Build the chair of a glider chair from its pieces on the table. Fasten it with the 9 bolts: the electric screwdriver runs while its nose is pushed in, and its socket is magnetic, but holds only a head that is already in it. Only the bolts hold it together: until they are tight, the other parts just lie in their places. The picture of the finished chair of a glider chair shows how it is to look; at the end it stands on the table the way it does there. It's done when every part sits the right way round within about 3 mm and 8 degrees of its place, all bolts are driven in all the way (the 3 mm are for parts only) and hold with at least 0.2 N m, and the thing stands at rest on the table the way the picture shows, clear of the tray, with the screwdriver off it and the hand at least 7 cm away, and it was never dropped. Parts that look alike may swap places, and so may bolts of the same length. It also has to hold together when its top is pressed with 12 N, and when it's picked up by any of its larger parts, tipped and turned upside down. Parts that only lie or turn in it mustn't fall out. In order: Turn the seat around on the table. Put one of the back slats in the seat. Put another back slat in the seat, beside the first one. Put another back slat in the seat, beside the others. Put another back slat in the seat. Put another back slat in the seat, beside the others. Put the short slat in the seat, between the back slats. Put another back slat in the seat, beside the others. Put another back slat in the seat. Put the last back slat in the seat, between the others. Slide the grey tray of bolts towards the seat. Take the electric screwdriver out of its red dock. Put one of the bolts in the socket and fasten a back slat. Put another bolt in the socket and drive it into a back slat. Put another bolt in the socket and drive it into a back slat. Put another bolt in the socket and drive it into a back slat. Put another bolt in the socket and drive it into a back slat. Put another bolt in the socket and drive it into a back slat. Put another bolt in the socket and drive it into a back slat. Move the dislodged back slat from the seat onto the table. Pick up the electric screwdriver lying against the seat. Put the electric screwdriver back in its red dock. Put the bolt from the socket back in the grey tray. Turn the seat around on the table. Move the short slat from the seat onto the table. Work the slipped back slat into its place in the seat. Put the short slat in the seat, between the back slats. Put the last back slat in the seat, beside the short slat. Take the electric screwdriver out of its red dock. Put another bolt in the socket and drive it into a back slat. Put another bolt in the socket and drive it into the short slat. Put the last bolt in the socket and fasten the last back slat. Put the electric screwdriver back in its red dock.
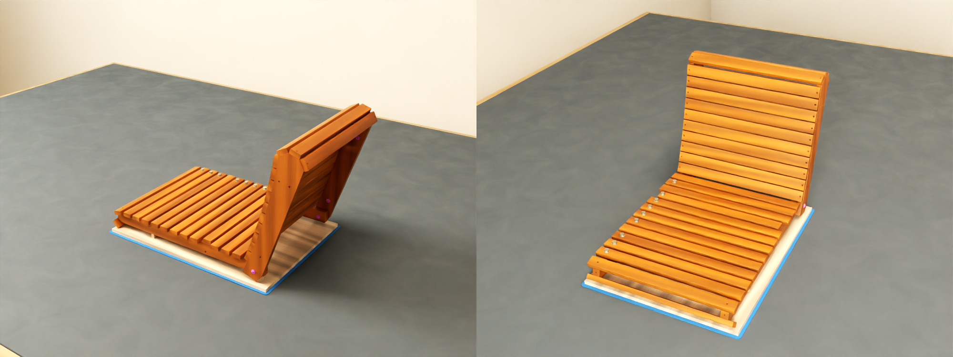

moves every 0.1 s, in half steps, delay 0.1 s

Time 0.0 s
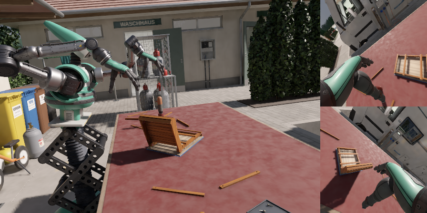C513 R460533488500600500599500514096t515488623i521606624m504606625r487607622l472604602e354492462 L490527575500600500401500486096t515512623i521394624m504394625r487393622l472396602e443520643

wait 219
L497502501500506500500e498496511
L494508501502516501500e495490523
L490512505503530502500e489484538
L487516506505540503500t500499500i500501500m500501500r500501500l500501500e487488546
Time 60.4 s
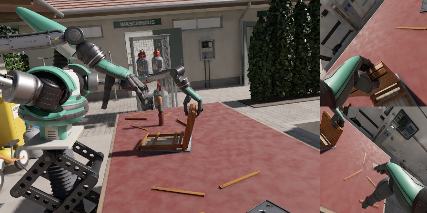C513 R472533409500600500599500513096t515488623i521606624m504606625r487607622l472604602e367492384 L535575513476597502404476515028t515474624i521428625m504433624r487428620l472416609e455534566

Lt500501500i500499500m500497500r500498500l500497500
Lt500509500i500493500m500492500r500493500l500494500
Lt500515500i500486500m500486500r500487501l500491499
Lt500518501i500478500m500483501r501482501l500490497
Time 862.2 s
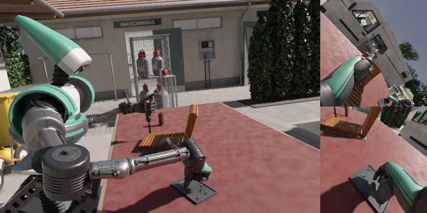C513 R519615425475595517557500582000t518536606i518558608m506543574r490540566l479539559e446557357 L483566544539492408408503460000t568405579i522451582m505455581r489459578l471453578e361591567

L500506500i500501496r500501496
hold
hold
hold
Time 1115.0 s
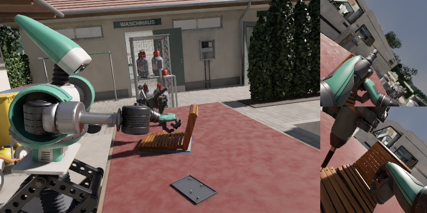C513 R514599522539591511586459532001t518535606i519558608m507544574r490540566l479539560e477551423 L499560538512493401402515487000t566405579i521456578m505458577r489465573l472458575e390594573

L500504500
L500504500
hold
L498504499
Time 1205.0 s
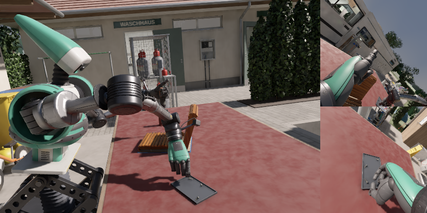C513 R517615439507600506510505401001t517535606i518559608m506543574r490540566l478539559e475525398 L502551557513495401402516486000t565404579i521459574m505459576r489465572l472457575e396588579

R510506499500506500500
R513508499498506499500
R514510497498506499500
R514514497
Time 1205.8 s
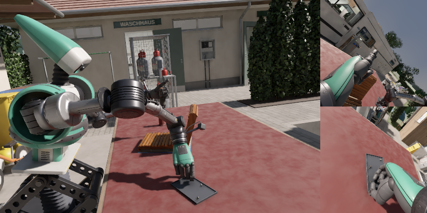C513 R521619439507600505505504400001t517535606i518559608m506543574r490540566l478539559e477529400 L502551557513495401402516486000t565404579i521459574m505459576r489465572l472457575e396588579

hold
Li500500496
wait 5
R498500499
R498502499
R498504499502500501500
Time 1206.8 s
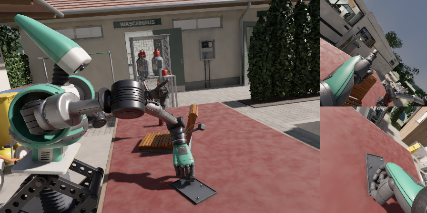C513 R521620439508600505505504400001t517535606i518559608m506543574r490540566l478539559e477529401 L502551557513495401402516486000t565404579i521460574m505459576r489465572l472457575e396588579

R498506499e500512493
R498506499
R498506499e500518493
hold
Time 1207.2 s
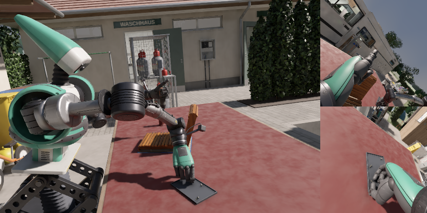C513 R521621439507600505505505400001t517535606i518559608m506543574r490540566l478539559e477531400 L502551557513495401402516486000t565404579i521460574m505459576r489465572l472457575e396588579

R498502499
R500504500
hold
R500498500
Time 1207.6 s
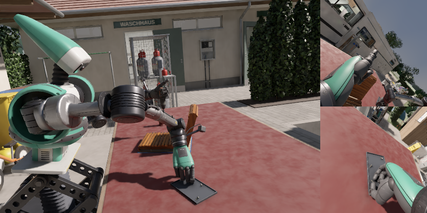C513 R521621439507600505505505400000t517535606i518558607m506543574r490540566l478539559e477533399 L502551557513495401402516486000t565404579i521460574m505459576r489465572l472457575e396587579

Ri500500501
hold
hold
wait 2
Ri500499500
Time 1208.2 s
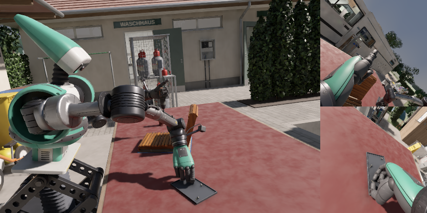C513 R521621439507600505505505400000t517535606i518558608m506543574r490540566l478539559e477532399 L502551557513495401402516486000t565404579i521460574m505459576r489465572l472457575e396587579

R499502502
R499504502t500501501i500498500
R498506499t500501500i500498499
R498506499t500503498i500496498m500500498r500501498l501501499
Rt501506497i501495498m500500497r500500497l501501497
R499506502m500500497
Rm500500497r500500497
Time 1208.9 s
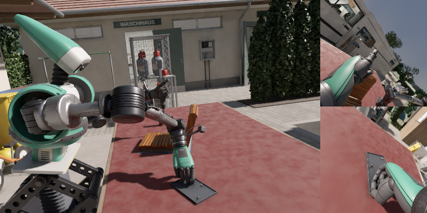C513 R521622439507600505505505400000t518539604i519554605m506543572r490540564l479540557e477533399 L502551557513495401402516486000t565404579i521460574m505459576r489465572l472457575e396587579

Ri500497499m500500497r500500497l500500498
R499502502t500503499m500500497l500500498
R499498502m500500497r500500497l500500498
R499494502i501496499m500500497l500501498
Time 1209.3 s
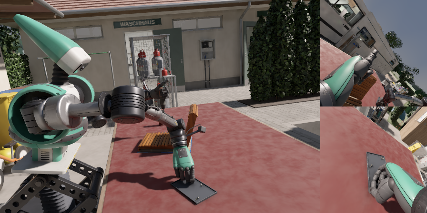C513 R521622439507600505505505400000t518540604i519554606m506543569r490540561l479540555e477533399 L502551557513495401402516486000t565404579i521460574m505459576r489465572l472457575e396587579

R500490500m500500497r500501497l500501498
R500484500t500504499m500500497l500501498
R498482499i500496498l500501498
R498482499i500495498m500501498r500501498
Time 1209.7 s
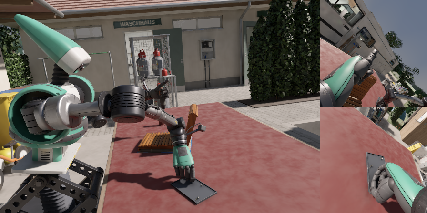C513 R521620439507600505505505400000t518540605i520553607m506543565r490541558l479541553e477532399 L502551557513495401402516486000t565404579i521460574m505459576r489465572l472457575e396588579

R499484497t500505498
R501488498m500501499r499501499
Ri501495497m500501499r499502499
hold
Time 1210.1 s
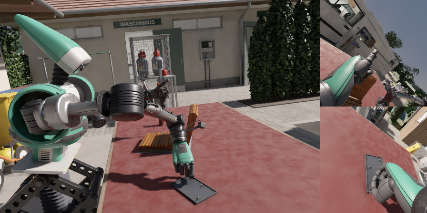C513 R521617439507600505505505400000t518540606i519553607m506544563r490542556l478542551e476531398 L502551557513495401402516486000t565404579i521460574m505459576r489465572l472457575e396587579

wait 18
Ri501494496
hold
hold
hold
hold
Rt500504498
hold
hold
hold
hold
hold
hold
hold
hold
hold
hold
hold
hold
hold
hold
hold
hold
hold
R498496499
R498482499
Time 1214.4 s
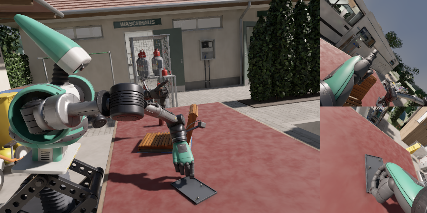C513 R521617439507600505505505400000t518540606i519553607m506545562r490543556l478542551e476531398 L502551557513495401402516486000t565404579i521460574m505459576r489465572l472457575e396587579

R498472496498494499500
R494478491496482499500
R489492483496472499500
R487502480496466499500
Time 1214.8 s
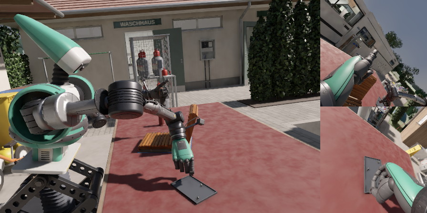C513 R521613438507600504510504401000t518540606i519553607m506545562r490543556l478542551e476528396 L502551557513495401402516486000t565404579i521460574m505459576r489465572l472457575e396587579

R490508479494466498500
R492514483494470498500e491510473
R492520487496478499500
R495522492498488499500
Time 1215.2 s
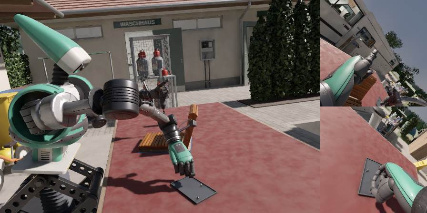C513 R519615434507600502532500405000t518540606i519553607m506545562r490543556l478542551e474528390 L502551557513495401402516486000t565404579i521460574m505459576r489465572l472457575e396587579

R498522496500494500500e500520493
hold
hold
R500498500
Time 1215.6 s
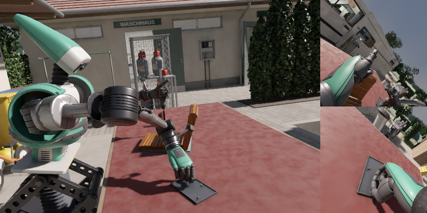C513 R518619433507600502538499408000t518540606i519553607m506545562r490543556l478542551e473531388 L502551557513495401402516486000t565404579i521460574m505459576r489465572l472457575e396587579

hold
hold
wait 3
Ri501494495
hold
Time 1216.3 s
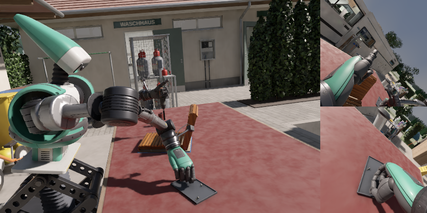C513 R518619433507600502538499408000t518540606i519553607m506545562r490543556l478542551e473531388 L502551557513495401402516486000t565404579i521460574m505459576r489465572l472457575e396587579

R500502500t500504499
R500508500
R500510500
R500508500
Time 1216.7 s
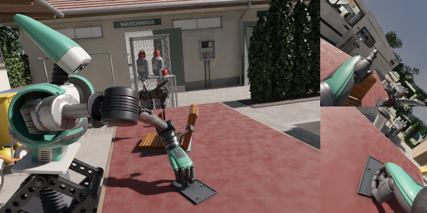C513 R518620433507600502538499408000t518540606i519553607m506545562r490543556l478542551e473532389 L502551557513495401402516486000t565404579i521460574m505459576r489465572l472457575e396587579

R500504500
R498504499t500503499
R498504499
R498504499
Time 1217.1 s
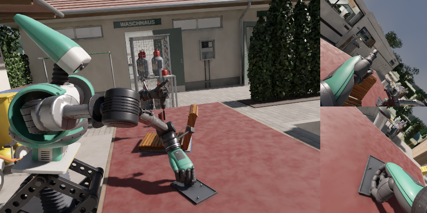C513 R518621434507600502538499408000t518540606i519553607m506545562r490543556l478542551e474533389 L502551557513495401402516486000t565404579i521460574m505459576r489465572l472457575e396587579

hold
R498504499
R498500499
hold
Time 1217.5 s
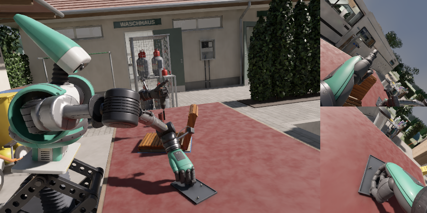C513 R518622433507600502538499408000t518540606i519553607m506545562r490543556l478542551e474533389 L502551557513495401402516486000t565404579i521460574m505459576r489465572l472457575e396587579

R500498500
hold
hold
hold
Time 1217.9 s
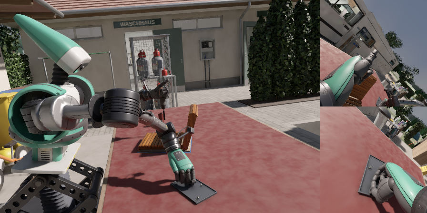C513 R518621433507600502538499408000t518540606i519553607m506545562r490543556l478542551e474533389 L502551557513495401402516486000t565404579i521460574m505459576r489465572l472457575e396587579

hold
Ri501494497
R498498499t501505497i501498500m500500501r500500501
Rt501501498i500501501m500500502r500498503l501499502
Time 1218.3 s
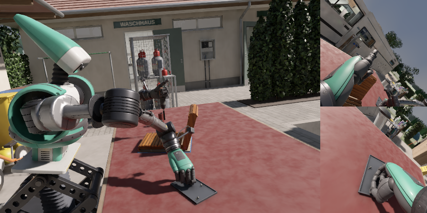C513 R518621433507600502538499408000t518540606i519551605m506545562r490543556l478542551e474533389 L502551557513495401402516486000t565404579i521460574m505459576r489465572l472457575e396587579

Rt500497500i499505502m500500506r500499505l501498506
Rt500495501i499507502m500499508r500498505l501498507
Ri499506502m500500507r500499504
Rm500499506r500500502l500500503
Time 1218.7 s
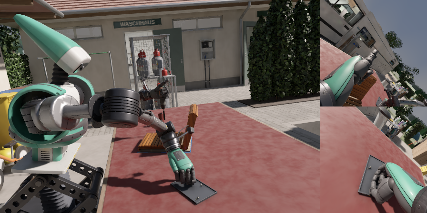C513 R518621433507600502538499408000t518538606i519555607m506544568r490541561l479539556e474533389 L502551557513495401402516486000t565404579i521460574m505459576r489465572l472457575e396587579

Rr500500502l500500502
Rm500500502r500500502
Rm500500501r500500502
Rr500500502
hold
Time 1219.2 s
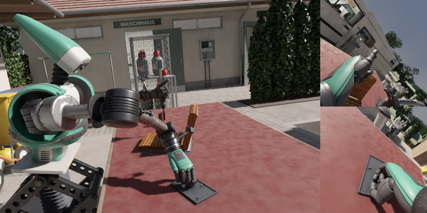C513 R518621433507600502538499408001t518535607i519559608m506544574r490541565l479539560e474533389 L502551557513495401402516486000t565404579i521460574m505459576r489465572l472457575e396587579

Rr500499501
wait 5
R500494500
R500484500
R491472496
R476462489
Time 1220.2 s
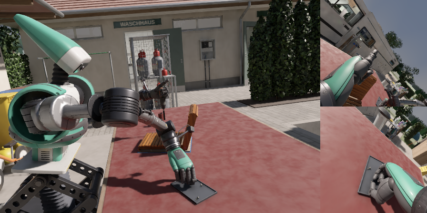C513 R518619433507600502538499408001t518536607i519559608m506544574r490540566l479539560e473532389 L502551557513495401402516486000t565404579i521460574m505459576r489465572l472457575e396587579

R474466488
R484480492
hold
hold
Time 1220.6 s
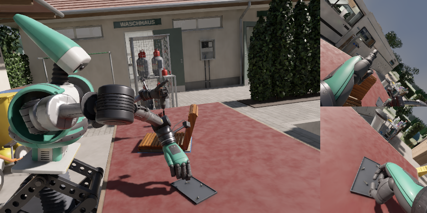C513 R514614432507600502538499408001t518536607i519559608m506544574r490540566l479539560e471529384 L502551557513495401402516486000t565404579i521460574m505459576r489465572l472457575e396587579

hold
hold
hold
hold
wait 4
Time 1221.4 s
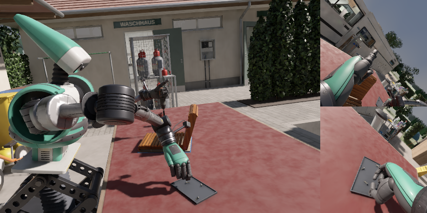C513 R514614432507600502538499408001t518536607i519559608m506544574r490540566l479539560e471529385 L502551557513495401402516486000t565404579i521460574m505459576r489465572l472457575e396587579

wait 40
R500500500501496503500
R501500503500490512500
R501500506500482522500
R501500510499474531500
R502500511500464536500e501492506
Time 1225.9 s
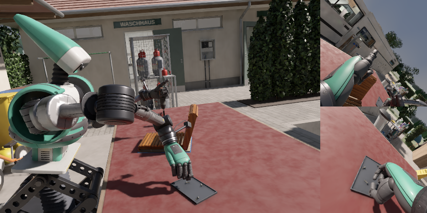C513 R514614432499600502544502410001t518536607i519559608m506544574r490540566l479539560e471529385 L502551557513495401402516486000t565404579i521460574m505459576r489465572l472457575e396587579

R502498511503458543500
R502496511506454545500
R502498511509452544500
R502498511510448543500
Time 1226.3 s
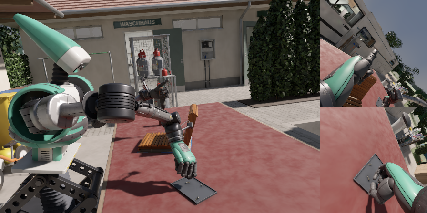C513 R514614435471596500564519425001t518536607i519559608m506544574r490540566l479539560e472529386 L502551557513495401402516486000t565404579i521460574m505459576r489465572l472457575e396587579

R503496509514448540500
R503494509515448539500
R503494507519448536500e504508505
R503492507521446533500
